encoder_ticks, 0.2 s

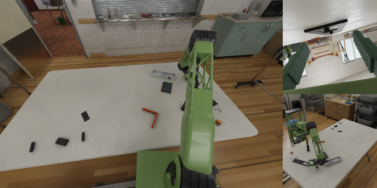R joints 12 62 82 -37 93 -23, 786 -302 34, -79 -44 -43, 49 -87 0, 83. Torso joints 587. Base. Head 2 48. Camera 19 197 747, 67 2 -74, 3 -100 0
2184,2757,2986,1627,3102,1791,83,587,0,0,2048,2070,2593

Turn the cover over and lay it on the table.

2185,2765,2987,1625,3093,1796,83,587,0,0,2048,2070,2593
